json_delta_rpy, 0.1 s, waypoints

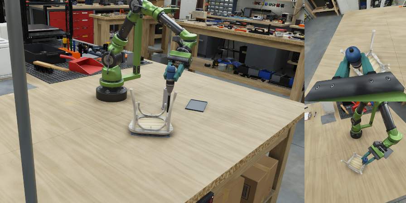R 459 -73 243, 20 -78 -60, -97 -25 0, 35. Camera 1208 -1032 596, -62 70 -36, 73 68 6

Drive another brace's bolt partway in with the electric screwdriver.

{"arm": {"position": {"x": -3.4, "y": -39.1, "z": -0.1}, "rotation": {"roll": 0.0, "pitch": 0.0, "yaw": -7.0}, "grip": 0.27}}
